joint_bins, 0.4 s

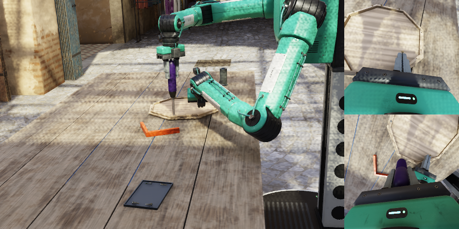R joints 84 11 -88 89 -96 90 -57, 564 56 195, 0 1 -100, -71 -70 -1, 33. L joints 22 30 -49 114 60 -58 149, 456 -10 47, 11 -75 -65, -99 -14 -1, 2. Torso joints 644. Base. Camera 268 1773 589, 17 -94 -31, -99 -16 -5

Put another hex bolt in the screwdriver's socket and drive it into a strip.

128 128 128 128 128 128 128 54 124 121 125 120 123 135 126 0 128 128 128 128
